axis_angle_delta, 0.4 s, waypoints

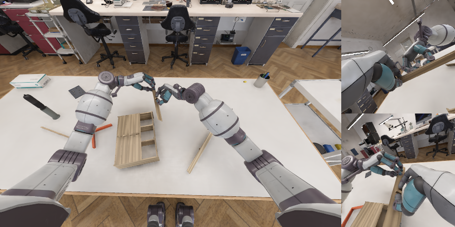R 647 98 196, -17 76 -63, 98 19 -5, 10, tips 24 37 133, 26 80 135, 9 54 93. L 730 135 214, 16 -65 -74, -24 71 -67, 0, tips 22 -48 153, 30 -67 154, 6 -69 154. Base. Camera 166 2 713, 59 1 -81, 2 -100 0

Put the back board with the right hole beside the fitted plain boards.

right position: 0.0 0.0 0.0; gripper: 0.2; thumb: 0.0 0.5 0.0; index: 0.1 -0.6 0.0; middle: 0.0 0.0 0.0
left position: 0.0 0.0 0.0; rotation: -0.56 0.77 0.30 0.1; thumb: 0.2 -1.6 -0.5; index: 0.0 1.1 -0.5; middle: 0.1 0.6 -0.3
base: 0.0 0.0 0.0
